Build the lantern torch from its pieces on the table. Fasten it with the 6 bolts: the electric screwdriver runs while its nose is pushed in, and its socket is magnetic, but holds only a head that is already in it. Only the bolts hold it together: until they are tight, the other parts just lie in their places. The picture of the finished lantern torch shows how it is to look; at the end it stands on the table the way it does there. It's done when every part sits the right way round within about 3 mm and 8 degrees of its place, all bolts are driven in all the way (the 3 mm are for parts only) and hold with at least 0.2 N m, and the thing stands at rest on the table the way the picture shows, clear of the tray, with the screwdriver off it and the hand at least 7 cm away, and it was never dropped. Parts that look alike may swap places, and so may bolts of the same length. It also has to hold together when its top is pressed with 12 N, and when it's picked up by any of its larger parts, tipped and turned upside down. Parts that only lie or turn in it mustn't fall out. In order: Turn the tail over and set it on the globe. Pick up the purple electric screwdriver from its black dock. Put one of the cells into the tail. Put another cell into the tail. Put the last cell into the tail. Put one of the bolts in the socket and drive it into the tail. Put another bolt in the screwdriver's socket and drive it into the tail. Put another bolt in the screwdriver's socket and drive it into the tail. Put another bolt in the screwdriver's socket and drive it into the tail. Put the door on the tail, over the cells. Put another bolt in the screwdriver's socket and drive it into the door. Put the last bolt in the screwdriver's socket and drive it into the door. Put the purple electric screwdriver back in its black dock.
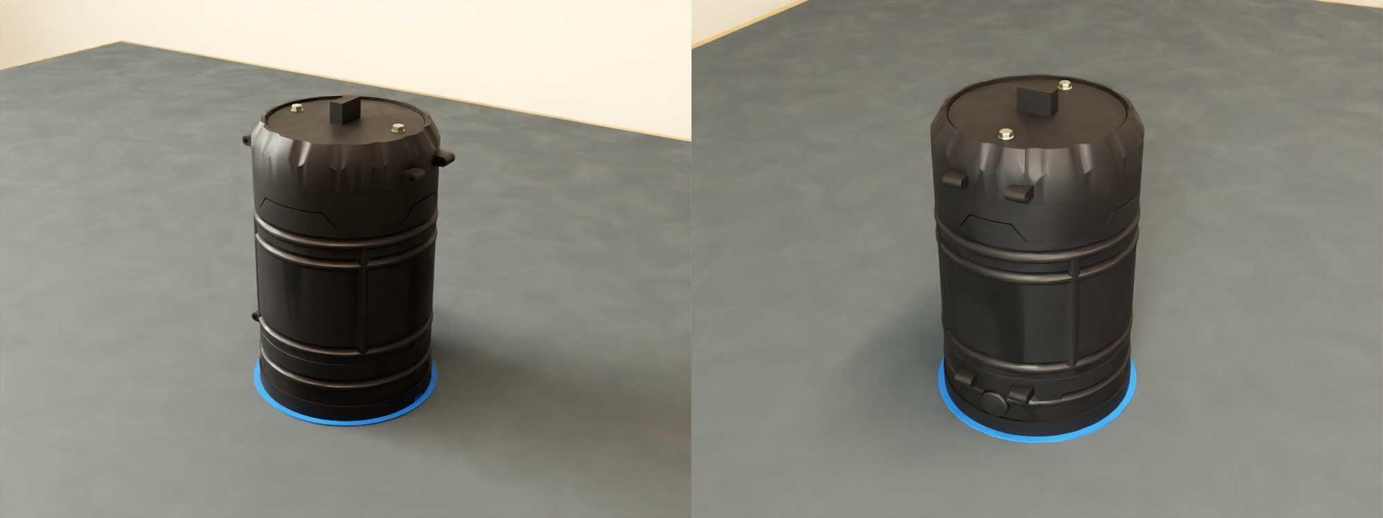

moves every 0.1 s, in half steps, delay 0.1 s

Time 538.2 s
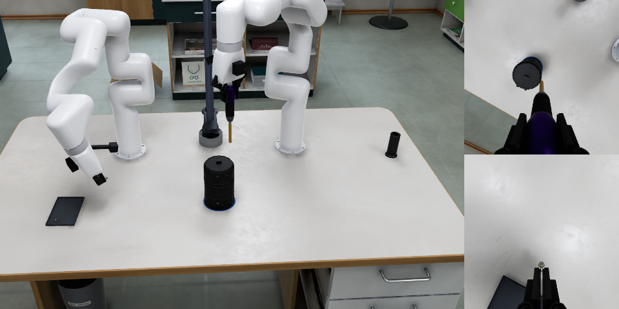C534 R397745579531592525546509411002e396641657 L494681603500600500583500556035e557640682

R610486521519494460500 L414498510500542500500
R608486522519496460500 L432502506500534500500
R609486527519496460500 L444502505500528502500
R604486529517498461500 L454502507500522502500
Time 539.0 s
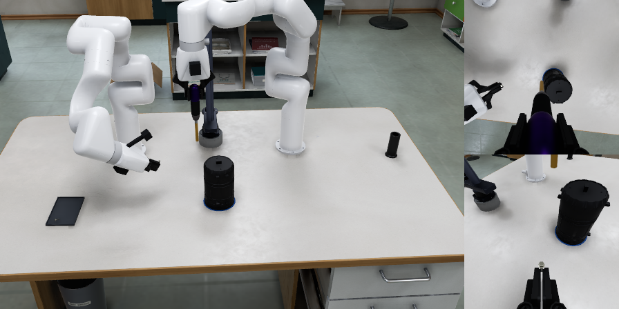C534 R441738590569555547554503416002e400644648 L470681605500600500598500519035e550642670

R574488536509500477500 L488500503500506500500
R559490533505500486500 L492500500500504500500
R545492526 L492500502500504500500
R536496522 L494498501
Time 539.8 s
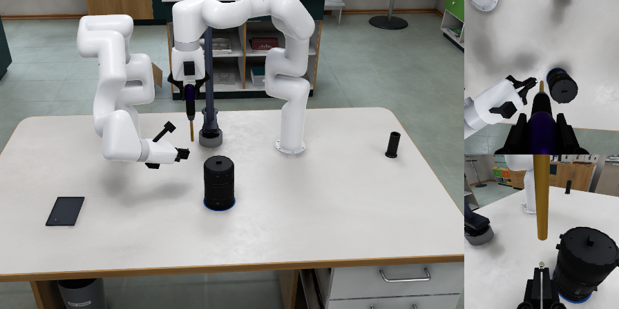C534 R462735602576542550556500417002e401643652 L467682605500600500599500514035e549642668

R510500506
R507498504
R505500503
R505498503
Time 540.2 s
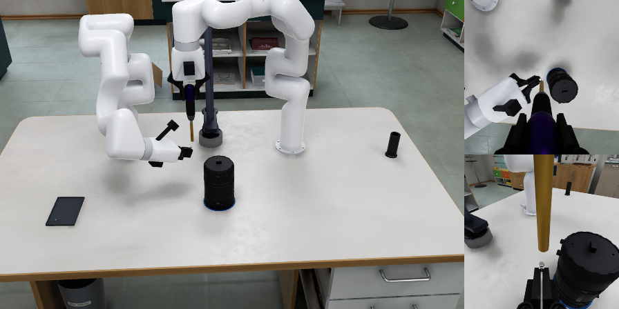C534 R463735603576541550555499417002e401642653 L467682605500600500599500514035e549642668

hold
hold
hold
hold
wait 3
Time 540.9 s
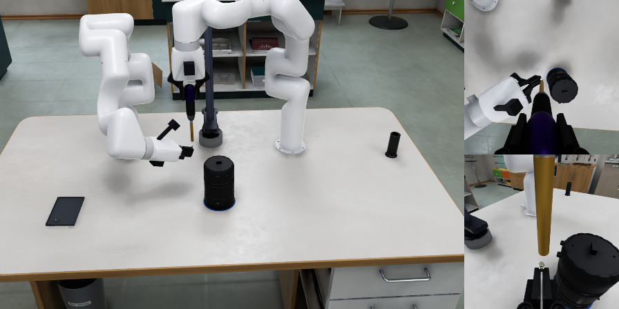C534 R464735603576541550555499417002e402642653 L467682605500600500599500514035e549642668

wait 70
L499504502
L497512503
L499516502
L500514500
L500510498
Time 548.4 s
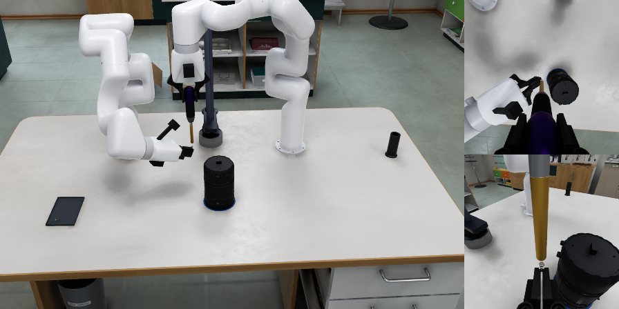C534 R464735603576541550555499417002e402642653 L467684606501600500599500514035e549642669

L500508500
L500506500
L500504500
L500502500500478500500
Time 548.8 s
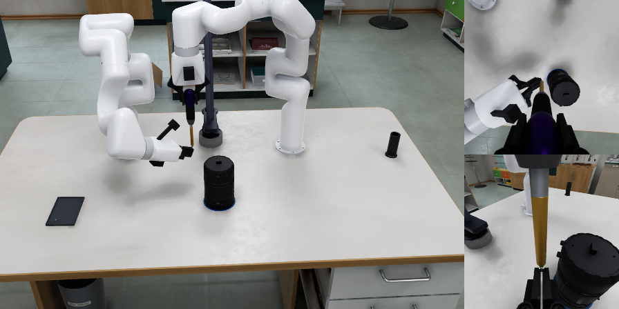C534 R464735603576541550555499417002e402642653 L467686606500600500599500514035e549642669

L500500500500450500500
L498498500500428500500
L498500499500414500500
L500500498500408500500
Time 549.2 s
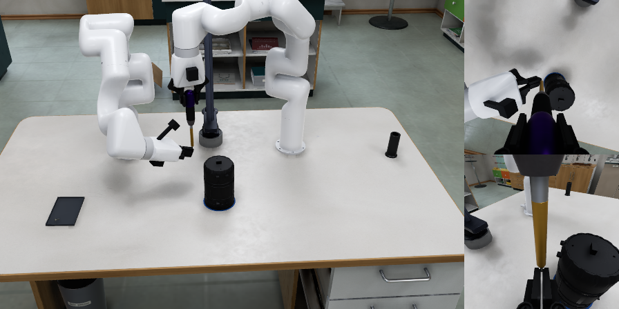C534 R464735603576541550555499417002e402642653 L467687606501600500586500551035e549642669

L500500498500404500500
L498500499500406500500
L498500500500406500500
L500500498500414500500
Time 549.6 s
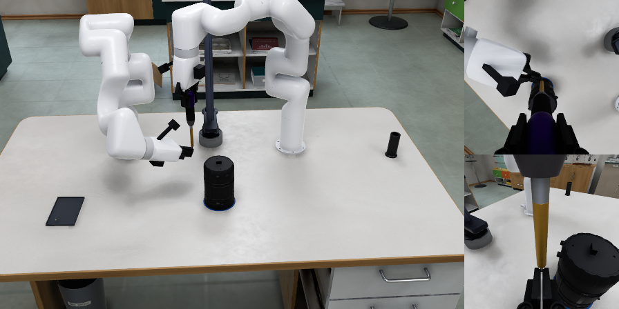C534 R464735603576542550555499417002e402642653 L466687605501600500533500594035e549642669

L500500498500428500500
L500500500500454500500
hold
hold
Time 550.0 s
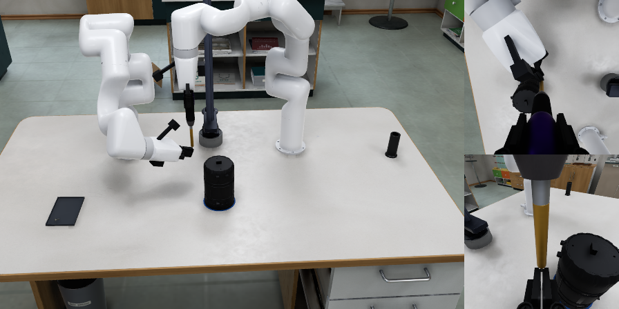C534 R464735603576542550555499417002e402642653 L466687605501600500490500599035e549642669

L500500500
hold
hold
hold
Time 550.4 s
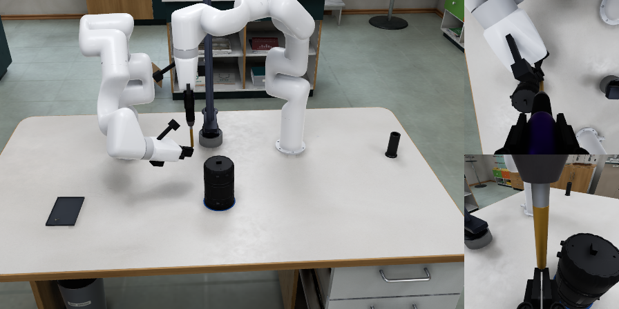C534 R464735603576541550555499417002e402642653 L466687605501600500490501599035e549642669

hold
hold
L500498500502498500500
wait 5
R500500500500500500514
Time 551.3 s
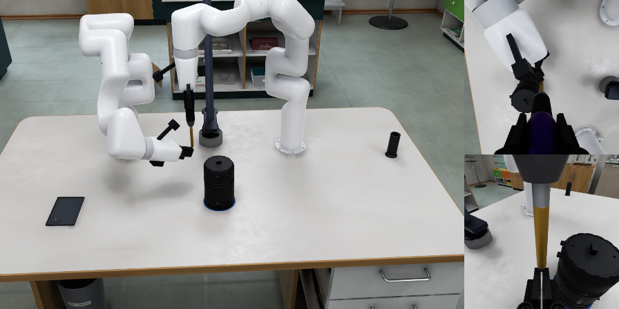C534 R464735603576541550555499417002e402642653 L466687605501600500489500599035e549642669

R500500500500500500503
hold
L500498500
hold
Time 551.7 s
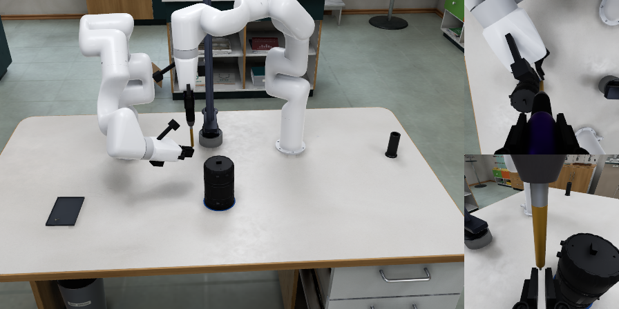C534 R464735603576541550555499417008e402642653 L466687605501600500489500599035e549642669

hold
hold
hold
hold
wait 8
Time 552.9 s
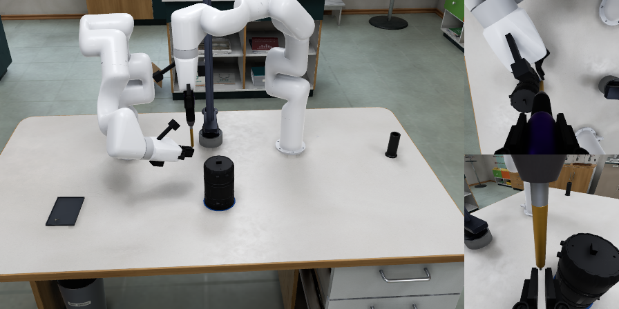C534 R464735603576541550555499417008e402642653 L466687605501600500489500599035e549642669

hold
hold
hold
hold
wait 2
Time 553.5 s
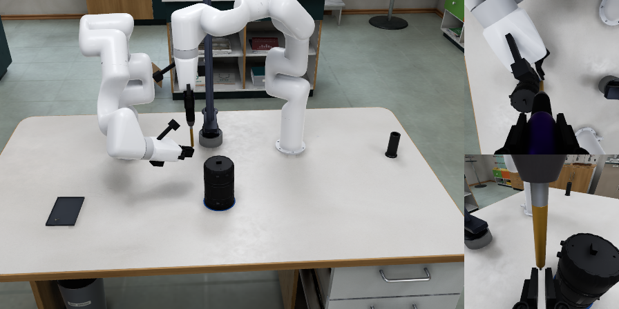C534 R464735603576541550555499417008e402642653 L466687605501600500489500599035e549642669

hold
hold
hold
hold
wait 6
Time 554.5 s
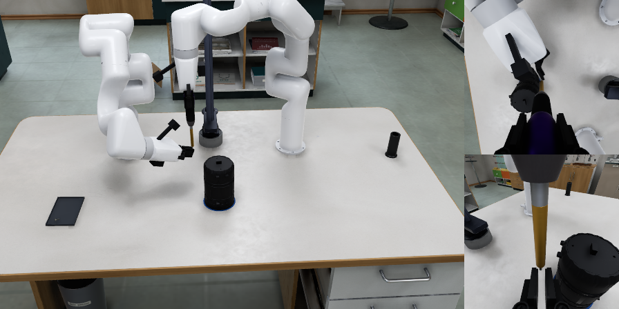C534 R464735603576541550555499417008e402642653 L466687605501600500489500599035e549642669

hold
hold
hold
hold
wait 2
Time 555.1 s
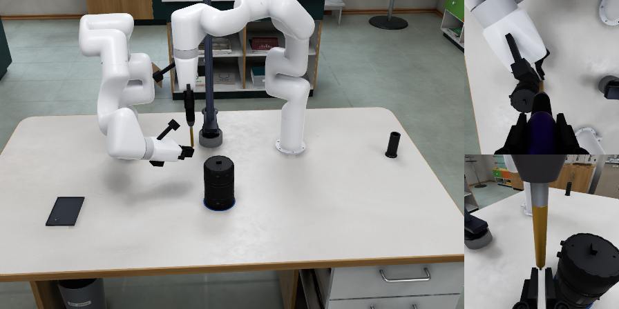C534 R464735603576541550555499417008e402642653 L466687605501600500489500599035e549642669

hold
hold
hold
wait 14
R498498499 L500494500
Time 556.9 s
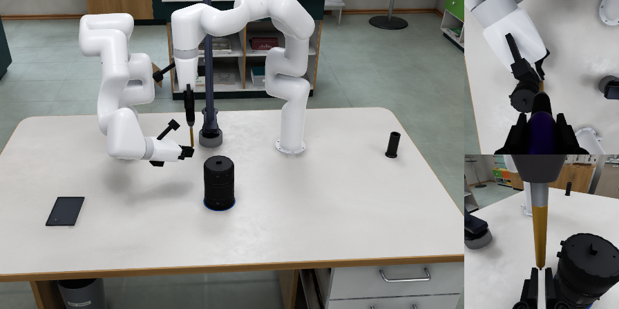C534 R464735603576541550555499417008e402642653 L466687605501600500489500599035e549642669

R488494493 L500482500
R473488482 L503468497
R459480473500502502500 L514456490
R447474465506504507507 L531452474
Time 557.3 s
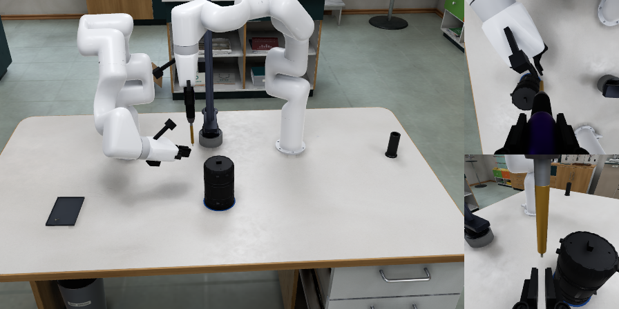C534 R459732600576542550555500416008e401642653 L467682605501600500489500599035e548642668

R435474460515510521500 L555466454
R426480458525520535500 L572488442500500500500
R425488460529526544500 L579504436
R429498468532530548500 L569512444
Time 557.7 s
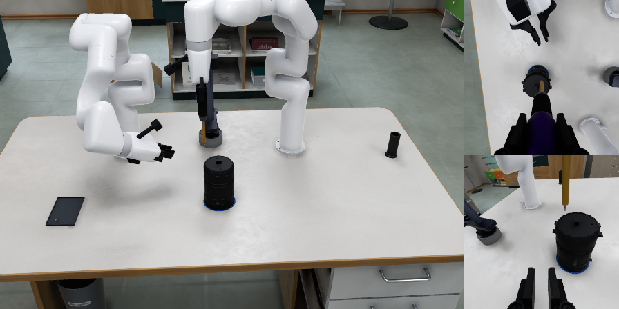C534 R444728591572551547541524412015e398642653 L481678594501600500489500599035e551642667

R429506472532534548500 L557520454
R428514476530536546500 L541528466
R427520478530540548500 L525530477
R430524482528540547500 L512528491
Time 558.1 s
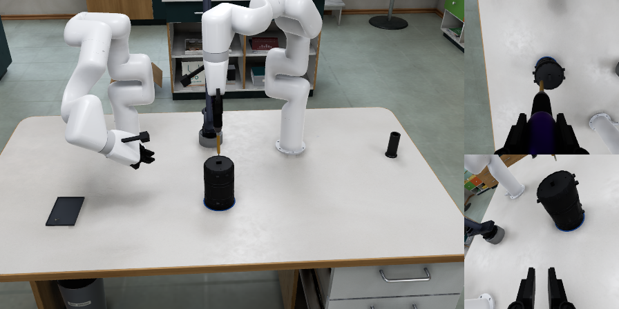C534 R429731586564564542503552415015e397642654 L490684586501600500489500599035e553642668

R430530482525544545500 L505524497
R432534483523544544500 L504522499
R433534485523548544500 L500518500
R437534486520548542500 L500512500
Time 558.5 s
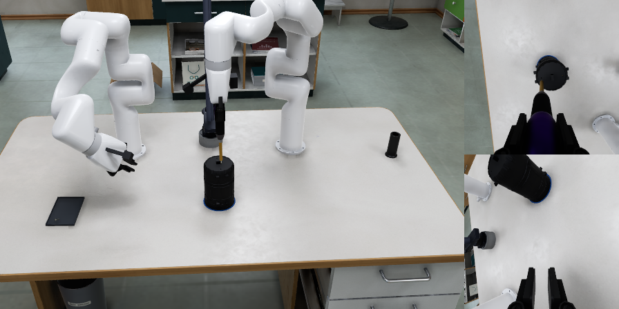C534 R414737582554577535459560432015e396642655 L491689585501600500489500599035e554641669

R433538485518550541500 L500506500
R435536485516550539500 L500506500
R433538485516554539500 L500504500
R435538487513556538500 L500504500
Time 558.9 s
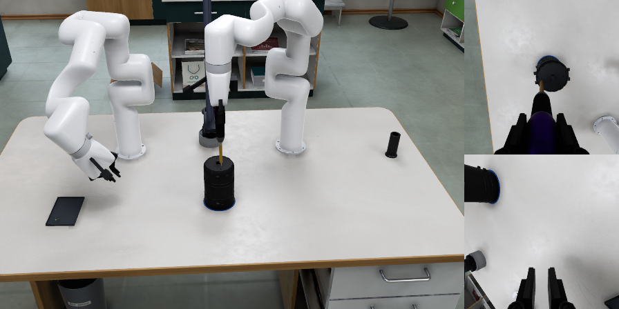C534 R400745579542587528422550462015e395642654 L491691585501600500489500599035e554641670

R433538487511558536500
R435536487508556535500
R436536489506558534500
R433536487504560532500
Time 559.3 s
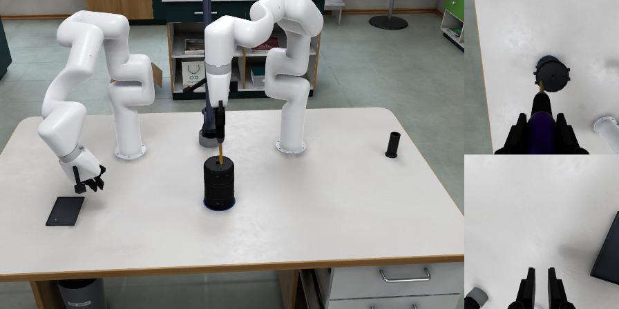C534 R386753576529594519404528504015e395642654 L491691585501600500489500599035e554641670

R431536486501560531500
R433534485501560529500
R433532485498560527500
R439528484495556524500
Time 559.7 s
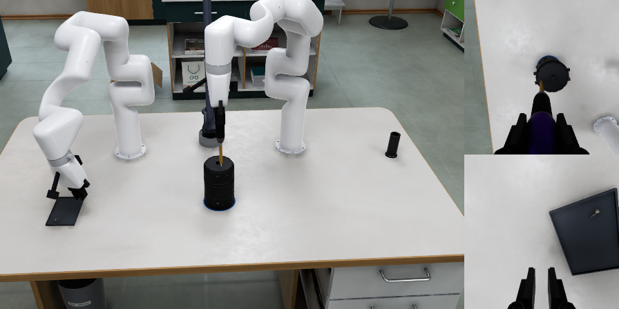C534 R371760573515598510412509546015e394643651 L491691585501600500489500599035e554641670

R447524486494548520500
R458518489494538516500
R470514493495530512500e508504490
R476510493496524509500
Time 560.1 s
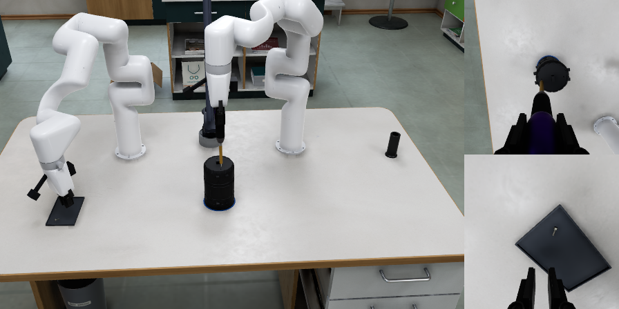C534 R362764571506600503429502570015e394644648 L491691585501600500489500599035e554641670

R482508494498518507500
R485506495498514507500
R486504495497510505500
R491504498499508502500
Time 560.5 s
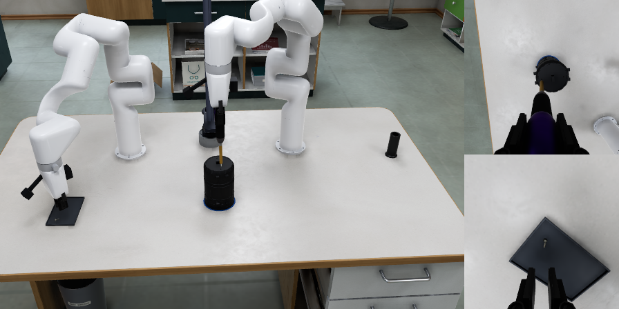C534 R358765570502600501437500578015e395644647 L491691585501600500489500599035e554641670

R491502498499506502500
R493502498499504502500
R496502499499504502500
R496502499
